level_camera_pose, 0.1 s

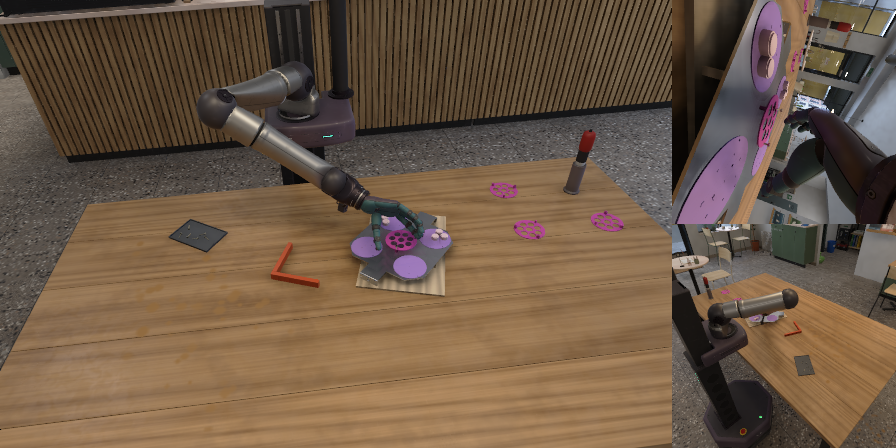R 129 810 935, 31 49 -82, 94 -2 34, 96, tips 15 -11 123, 21 105 124, 4 106 125, -12 106 122, -28 104 102. Base. Camera 877, -3 62 78, 100 4 0
R532703484531549418594498534096t500500500i500500500m500500500r500500500l500500500 B500500500

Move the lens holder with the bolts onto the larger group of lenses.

R533702485524560423597493525096i500499501m500499500l500500501
